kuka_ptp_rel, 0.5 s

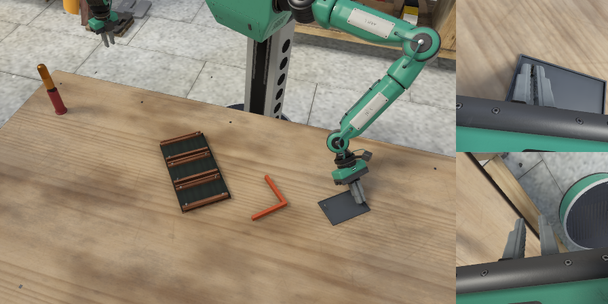R joints 44 83 -52 122 -99 86 130, 431 -439 160, 0 0 -100, -100 5 0, 18. L joints 57 94 -105 109 15 -63 -50, 364 723 33, 27 71 -65, 95 -33 3, 6. Torso joints 635. Base. Camera 1186 827 1122, -49 -40 -77, -64 77 0

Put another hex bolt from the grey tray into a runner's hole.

L: PTP_REL {A1 2.74, A2 -2.69, A3 4.39, A4 8.06, A5 6.19, A6 -7.84, A7 23.02}
L: GRIP(3.4)
